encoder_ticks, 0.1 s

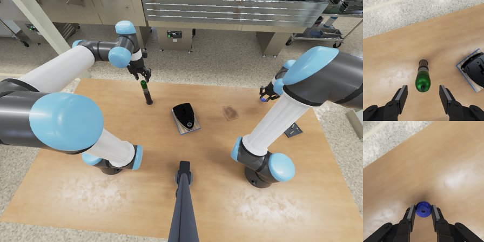R joints -28 18 117 135 90 2, 576 -537 48, 1 1 -100, -50 -87 -1, 32. L joints 0 -4 110 106 90 165, 506 290 240, 1 0 -100, -26 -97 0, 60. Camera -95 5 846, 48 4 -88, 8 -100 0
1734,2256,3378,3586,3070,2076,32,2043,1997,3303,3254,3072,3920,60

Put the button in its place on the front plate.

1755,2205,3372,3528,3070,2088,28,2043,1997,3303,3254,3072,3920,60
